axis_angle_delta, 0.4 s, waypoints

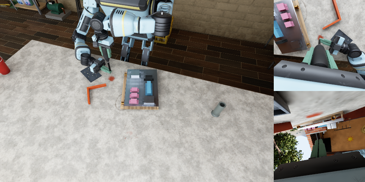R 472 4 82, 18 98 -9, -98 18 0, 1. L 472 13 234, 1 0 -100, -11 -99 0, 37. Base. Camera 1093 458 857, -55 -23 -81, -34 94 -3

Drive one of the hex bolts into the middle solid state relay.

right position: 0.0 0.0 0.0; rotation: 0.40 -0.04 0.91 0.1; gripper: 0.0
left position: 0.0 0.0 0.1; rotation: -0.57 -0.39 -0.72 0.6; gripper: 2.7
base: 0.0 0.0 0.0
